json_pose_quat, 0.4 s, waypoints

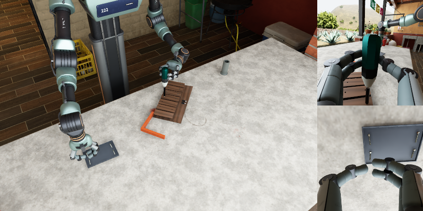R 580 -431 53, 0 3 -100, 10 99 3, 6, tips 0 -12 129, 12 12 130, -12 11 131. L 409 99 170, 49 -87 6, -87 -49 1, 27, tips 0 23 145, 12 -21 146, -12 -21 146. Base. Camera 1252 -496 964, -59 39 -70, 55 84 0
{"right": {"position": [0.580, -0.431, 0.053], "rotation": [0.001, -0.050, -0.999, -0.017], "gripper": 0.006, "thumb": [0.000, -0.012, 0.129], "index": [0.012, 0.012, 0.130], "middle": [-0.012, 0.011, 0.131]}, "left": {"position": [0.409, 0.099, 0.170], "rotation": [0.370, 0.593, -0.341, 0.629], "gripper": 0.027, "thumb": [0.000, 0.023, 0.145], "index": [0.012, -0.021, 0.146], "middle": [-0.012, -0.021, 0.146]}, "base": [0.000, 0.000, 0.000]}

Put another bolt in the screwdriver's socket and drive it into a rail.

{"right": {"gripper": 0.007, "index": [0.012, 0.011, 0.130], "middle": [-0.012, 0.010, 0.131]}, "left": {"position": [0.408, 0.098, 0.164], "rotation": [0.369, 0.596, -0.342, 0.626], "gripper": 0.012, "thumb": [0.000, -0.003, 0.134], "index": [0.012, 0.002, 0.137], "middle": [-0.012, 0.000, 0.137]}}
